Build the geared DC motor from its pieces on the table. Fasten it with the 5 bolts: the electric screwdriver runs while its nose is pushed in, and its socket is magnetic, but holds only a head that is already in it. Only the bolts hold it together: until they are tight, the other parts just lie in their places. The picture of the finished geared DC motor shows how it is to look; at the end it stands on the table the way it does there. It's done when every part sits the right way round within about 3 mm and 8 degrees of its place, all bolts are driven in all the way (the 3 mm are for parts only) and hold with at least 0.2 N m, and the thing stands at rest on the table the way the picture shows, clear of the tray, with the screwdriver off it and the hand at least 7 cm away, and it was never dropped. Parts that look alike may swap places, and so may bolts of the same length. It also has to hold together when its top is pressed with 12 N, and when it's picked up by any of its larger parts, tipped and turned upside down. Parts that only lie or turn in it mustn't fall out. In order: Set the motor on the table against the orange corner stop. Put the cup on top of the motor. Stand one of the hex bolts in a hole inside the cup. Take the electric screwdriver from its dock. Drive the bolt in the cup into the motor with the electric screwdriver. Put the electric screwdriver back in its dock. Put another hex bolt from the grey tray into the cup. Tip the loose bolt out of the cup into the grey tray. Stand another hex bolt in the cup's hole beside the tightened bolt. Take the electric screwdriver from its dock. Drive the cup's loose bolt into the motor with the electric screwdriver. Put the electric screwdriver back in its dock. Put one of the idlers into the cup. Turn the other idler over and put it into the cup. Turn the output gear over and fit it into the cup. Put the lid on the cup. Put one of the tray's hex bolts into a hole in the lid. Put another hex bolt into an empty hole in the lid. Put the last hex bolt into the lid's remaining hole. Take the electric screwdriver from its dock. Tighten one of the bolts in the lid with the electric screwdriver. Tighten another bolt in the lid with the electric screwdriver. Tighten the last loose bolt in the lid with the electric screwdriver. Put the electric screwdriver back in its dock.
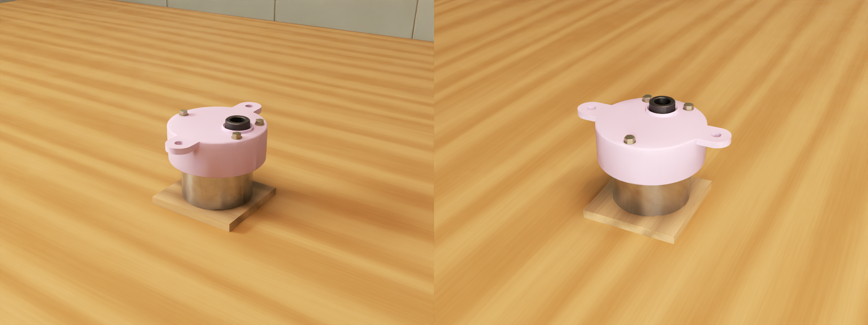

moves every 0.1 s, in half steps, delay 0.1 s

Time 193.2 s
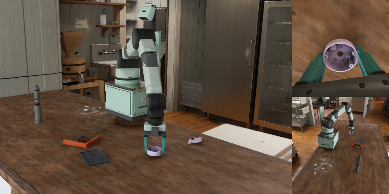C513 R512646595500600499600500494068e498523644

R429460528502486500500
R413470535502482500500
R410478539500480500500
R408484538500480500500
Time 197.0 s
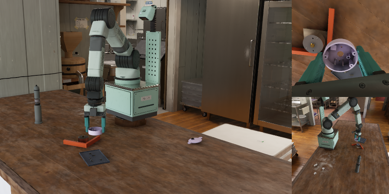C513 R442633625500600499600500494068e448500658

R432504523
R439512520
R451518519500502500500
R473520511
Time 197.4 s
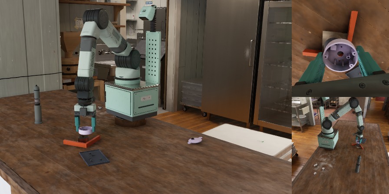C513 R429635629501600499600499494068e439501662

R489520504
R496514499
hold
R500502500
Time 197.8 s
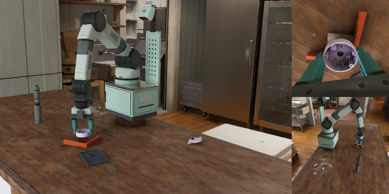C513 R425639630500600499600499493068e436504661

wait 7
R500502500
R500506500
R500508500
hold
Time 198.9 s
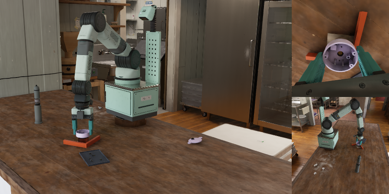C513 R425639630500600499600499493068e436505660

hold
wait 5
R500500502498500500500
hold
hold
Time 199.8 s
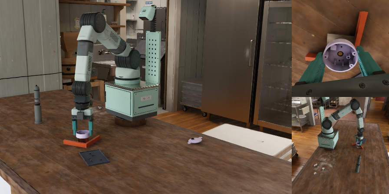C513 R425640630500600499600499493068e435505660

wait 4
R500502500
R500506500
R500510500
hold
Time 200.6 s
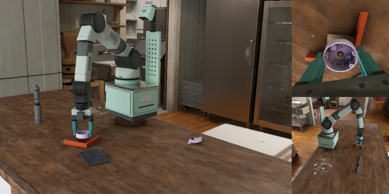C513 R425640631501600498600499493068e435506660

hold
hold
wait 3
R500502500500500500516
hold
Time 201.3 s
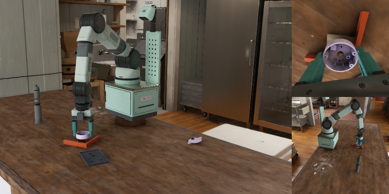C513 R425641631501600498600499493068e435506660

hold
hold
R500498500
R500496500
R500488500
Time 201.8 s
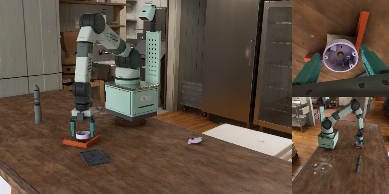C513 R425641631501600498600499493084e435506660

R500476500
R500466500
R500466500
R500472502
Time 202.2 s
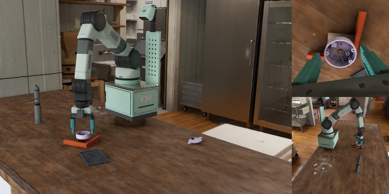C513 R425637631500600498600499493084e436503662

R500484502
R500492500
hold
hold
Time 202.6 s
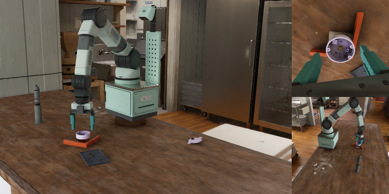C513 R425633631500600498600499493084e436500664

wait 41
R500496500
R502490500500500500460
R503474496500506500460
R506456493500516500460
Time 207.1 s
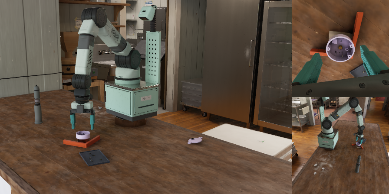C513 R426632631500600498600499493084e437499665

R513444474500528500460
R521444457502538500466
R528454440502544500500
R532462431500548500500
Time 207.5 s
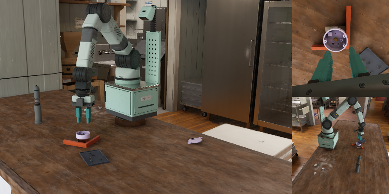C513 R428623627500600498598499479037e443493667

R536472426500548500500
R536478422500546500500
R537484420500546500500
R536488422500548500500
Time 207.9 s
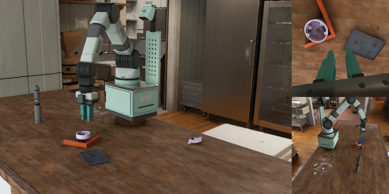C513 R435615611500600499583500444025e453494662

R536496426502546498500
R535502430500544498500
R530518441500540500500
R523532456500534500500
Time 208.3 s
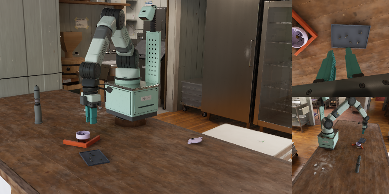C513 R443614595500600500559500420025e461501654

R513536476500524500500
R502530492498516500500
R500520498
R500510500
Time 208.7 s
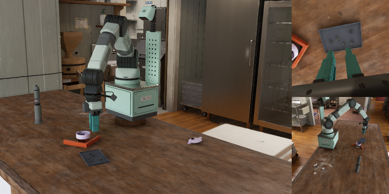C513 R446620589500600500543500410025e464509648

R500504500500500500500
hold
hold
hold
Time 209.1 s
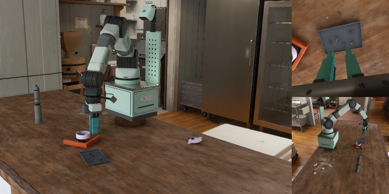C513 R446622589500600500542500409025e464509648

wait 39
R500502500500502500500
R502506500500504500500
R504522501500512500500
R504540501500522500500
R505560503500534500500
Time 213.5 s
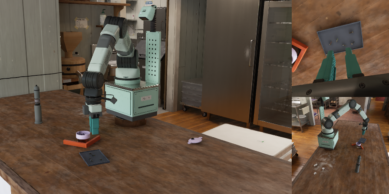C513 R446622589500600500540500408025e465511647

R507574506500542500500
R507578506500542500500
R505568503500536502500
R505554503500528502500
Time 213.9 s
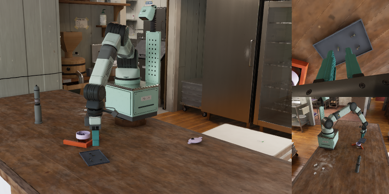C513 R447638590501600500511500401025e467520642

R504540503500520500500
R500524502
R500512500
hold
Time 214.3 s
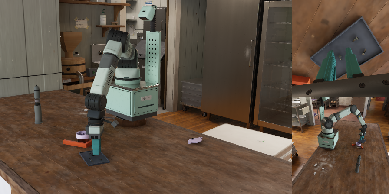C513 R448647590500600500496500400025e468526639

R500502500
hold
hold
hold
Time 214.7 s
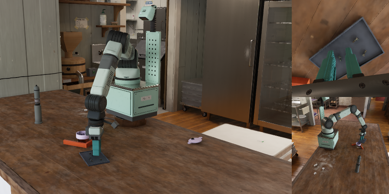C513 R448647590500600500497500400025e468527639

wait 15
R502500500500500500495
R502502502500498500500
R501506504500496500495
R501506504500496500495
R501506504500498500495
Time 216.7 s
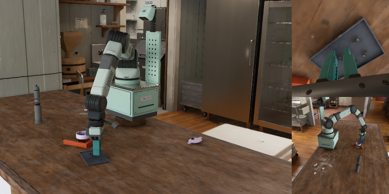C513 R448648590500600500498500400018e468527639

R500506502
R500506500
R500506500
R500506500
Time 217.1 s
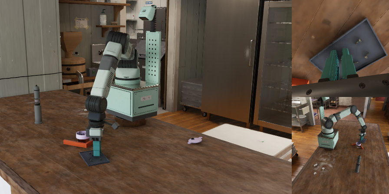C513 R448649591500600500499500400013e468527639

R500506500
R500506500
R500506500
R500506500
